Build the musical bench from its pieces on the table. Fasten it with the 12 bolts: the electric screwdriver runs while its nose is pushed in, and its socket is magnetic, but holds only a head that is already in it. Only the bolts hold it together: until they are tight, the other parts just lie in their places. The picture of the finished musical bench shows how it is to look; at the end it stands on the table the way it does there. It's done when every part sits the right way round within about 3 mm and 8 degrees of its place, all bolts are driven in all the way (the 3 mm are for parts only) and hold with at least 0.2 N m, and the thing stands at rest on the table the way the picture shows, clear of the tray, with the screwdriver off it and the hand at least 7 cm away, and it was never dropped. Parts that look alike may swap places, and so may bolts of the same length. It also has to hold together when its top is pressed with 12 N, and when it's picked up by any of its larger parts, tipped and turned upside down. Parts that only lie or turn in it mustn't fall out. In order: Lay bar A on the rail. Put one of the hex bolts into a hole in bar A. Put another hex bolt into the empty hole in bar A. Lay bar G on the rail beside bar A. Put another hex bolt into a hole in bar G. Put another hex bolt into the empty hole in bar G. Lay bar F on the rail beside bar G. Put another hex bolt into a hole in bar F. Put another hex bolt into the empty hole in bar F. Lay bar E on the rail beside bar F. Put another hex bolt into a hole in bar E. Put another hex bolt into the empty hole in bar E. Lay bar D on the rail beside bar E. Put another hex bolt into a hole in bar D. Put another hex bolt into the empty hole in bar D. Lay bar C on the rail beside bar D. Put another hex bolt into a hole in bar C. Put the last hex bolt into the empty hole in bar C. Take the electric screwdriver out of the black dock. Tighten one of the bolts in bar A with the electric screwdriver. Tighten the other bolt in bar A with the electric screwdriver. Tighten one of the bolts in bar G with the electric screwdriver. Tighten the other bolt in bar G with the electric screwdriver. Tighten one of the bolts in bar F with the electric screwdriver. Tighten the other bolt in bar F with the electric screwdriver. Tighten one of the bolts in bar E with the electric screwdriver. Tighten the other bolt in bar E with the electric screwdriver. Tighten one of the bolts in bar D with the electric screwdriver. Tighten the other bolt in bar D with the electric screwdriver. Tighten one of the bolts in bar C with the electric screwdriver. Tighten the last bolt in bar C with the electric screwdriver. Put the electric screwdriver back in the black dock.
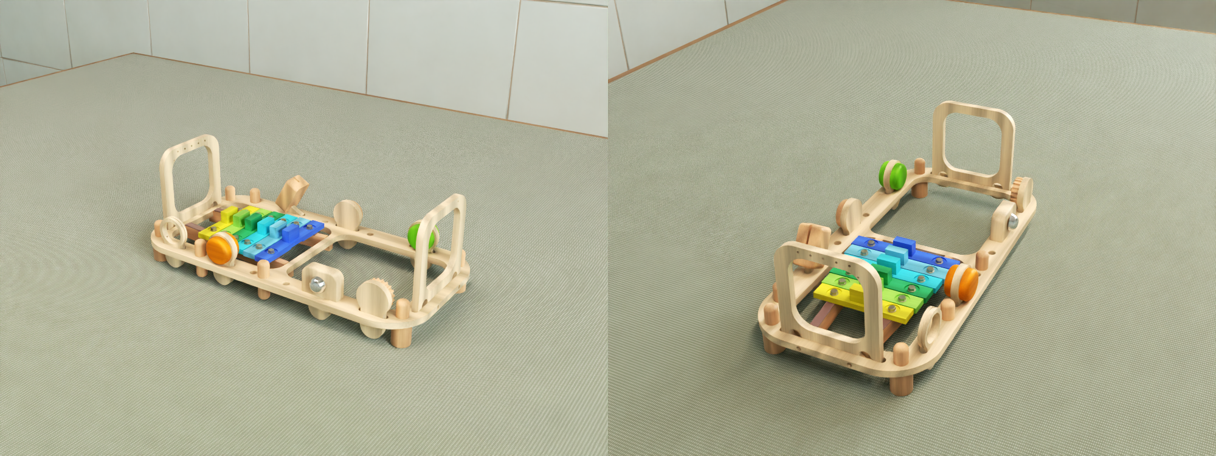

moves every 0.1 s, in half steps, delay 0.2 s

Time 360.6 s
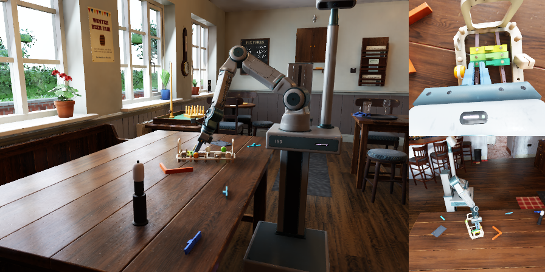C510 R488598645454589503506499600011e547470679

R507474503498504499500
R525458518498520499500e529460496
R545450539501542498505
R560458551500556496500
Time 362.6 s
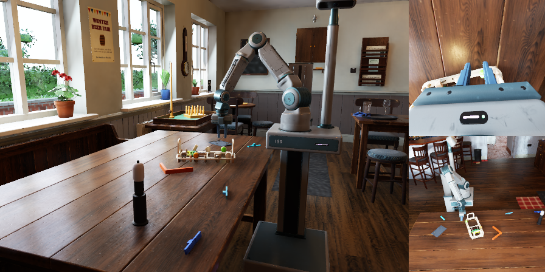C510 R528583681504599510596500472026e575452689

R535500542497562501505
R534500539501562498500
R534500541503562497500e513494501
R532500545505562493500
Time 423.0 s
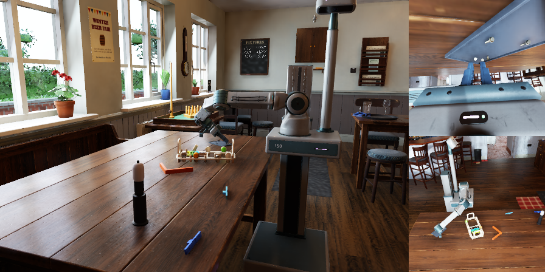C510 R541601739575566494508499600014e525528667

R501510498
R501510498
R500508500
R500506500
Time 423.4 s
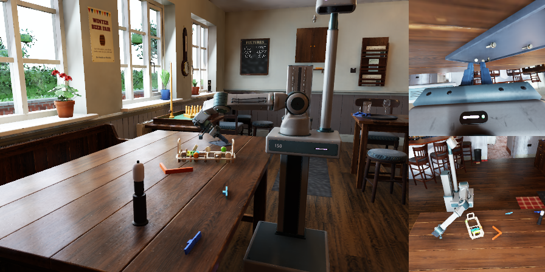C510 R541602739578562494508499600014e526531668

R500506500
hold
R500504500
R500504500500500500496
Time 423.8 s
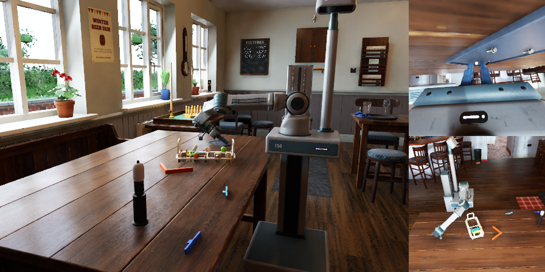C510 R540603739578562494508499600014e526532669

hold
R500504500500500500497
hold
R500504500499500502497
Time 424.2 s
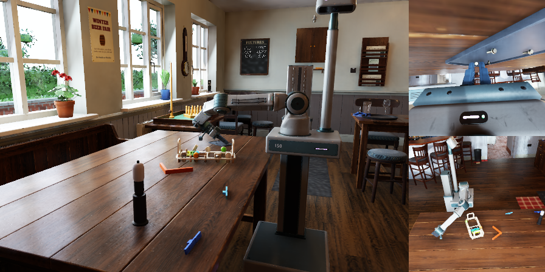C510 R540603739578562494508499600006e526532669

hold
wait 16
R500498500
R501484498e497500486
R496464488502500507500e491486467
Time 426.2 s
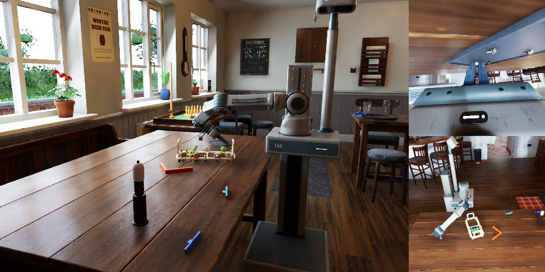C510 R540603739578562494508500600006e526532669

R486446465503500514500
R474440441502500522500
R462450421502500529500
R457460411502500533500
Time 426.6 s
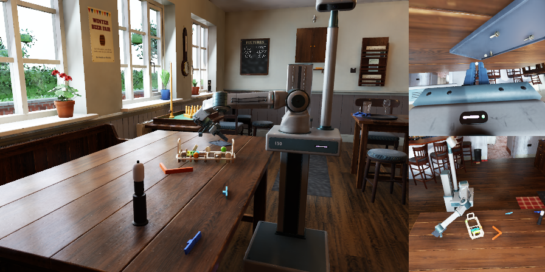C510 R539596736575566495508499600006e524527662

R458470402503498537500
R457476400504498540500
R455480399503500542500
R453482400502500546500e545418410
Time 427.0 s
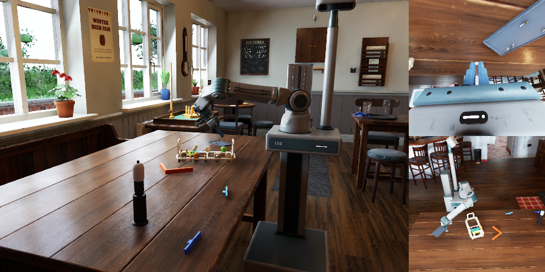C510 R531588718557582496507499600006e524509642

R451486400503500548500e559412420
R453488398503498548500
R455490399503498548500
R455496401504500546500
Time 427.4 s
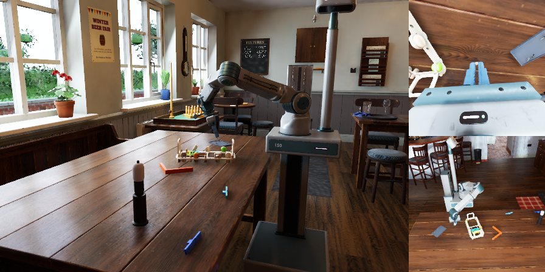C510 R519585693522598499507499600006e536485619

R453498400502500546500
R453500400502498544500
R455504399503498542500
R459508401503500537500e550472459
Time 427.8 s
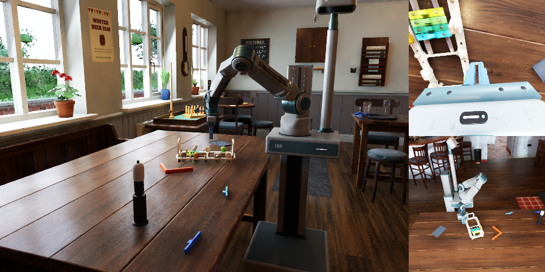C510 R510584675492600501507499600006e547474609

R457512406500500532500
R458518420501498526500
R467526440501498520500
R480528462501500513500
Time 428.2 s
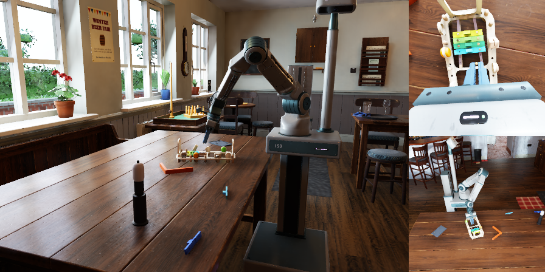C510 R500585654465594503506499600006e557468600

R490524481501500509500
R496516494
R498508499499500502500
hold
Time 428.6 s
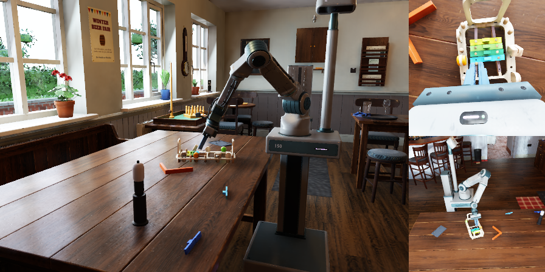C510 R495591645455589504506499600006e557474593

hold
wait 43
R498502499
R496506499
R494510500
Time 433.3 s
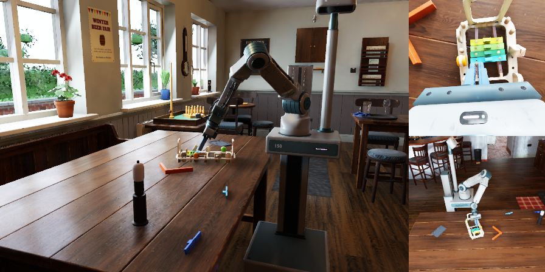C510 R495592645454589503506499600006e557475593

R492514499
R492514499
R496510500500498500500
R497506501
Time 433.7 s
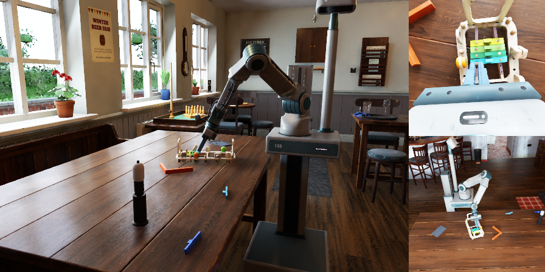C510 R493594644454589503506499600006e555477593

R499506502
R500506500
R500506500
R500506500
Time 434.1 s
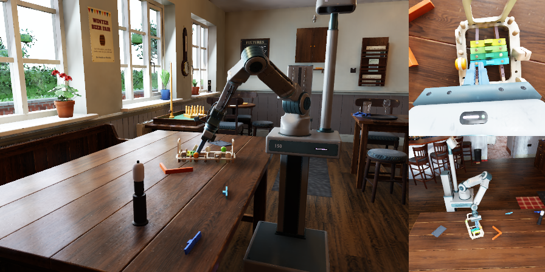C510 R493596644454589503505499600006e554478592

hold
R500502500
R502502501
R501502503
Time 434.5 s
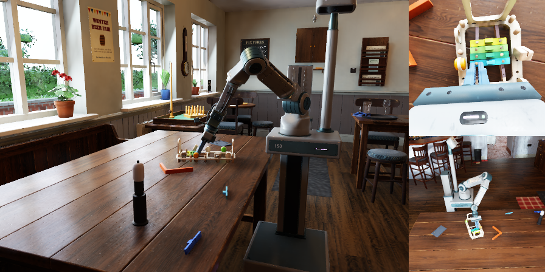C510 R493597644454589503505499600006e554479592

hold
R497498501
R496498499
R497500497
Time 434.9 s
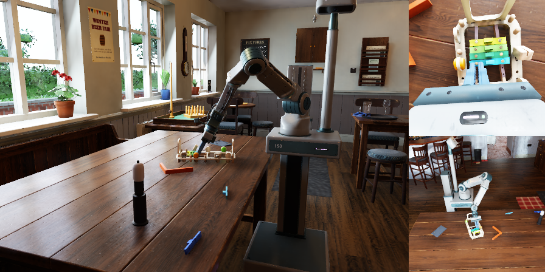C510 R493597645454589503505499600006e553480592

R501500496
hold
R504500501
hold
